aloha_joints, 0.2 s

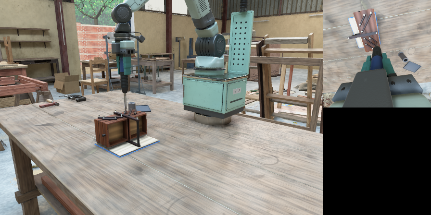R joints -2 28 -21 105 12 50 -26, 450 -143 283, 0 0 -100, 2 -100 0, 31. Camera 1030 668 389, -68 -69 -26, -71 70 -1
[-0.034, 0.481, -0.363, 1.835, 0.213, 0.866, -0.455, 0.33]

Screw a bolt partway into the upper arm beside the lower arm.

[-0.037, 0.475, -0.365, 1.830, 0.209, 0.874, -0.451, 0.00]
